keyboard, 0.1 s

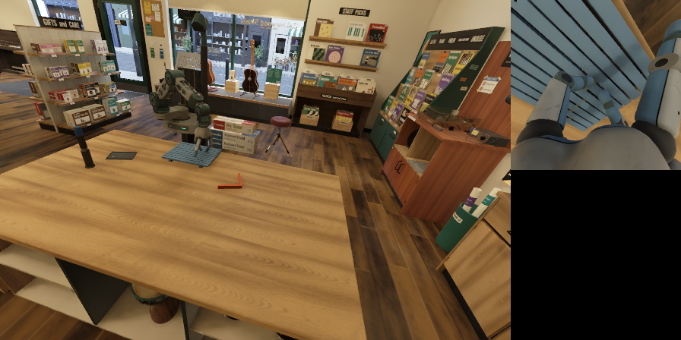R -282 642 1291, 0 100 0, 97 0 -22, 18, tips 0 -18 158, 124 0 138, 0 19 158, -124 0 138. Base. Camera 695, 5 51 86, 99 -10 0

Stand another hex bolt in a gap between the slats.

> a3 r3 s6 x1
